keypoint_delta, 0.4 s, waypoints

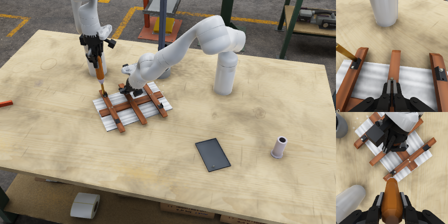R -304 793 1094, 0 100 -1, -23 -1 -97, 30. L -186 960 1088, -38 80 46, 82 6 56, 2. Camera 1014, 0 71 70, 100 0 0

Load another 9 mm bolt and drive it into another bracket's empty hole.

R500503501493501471507501530 L500502499496500498504500503
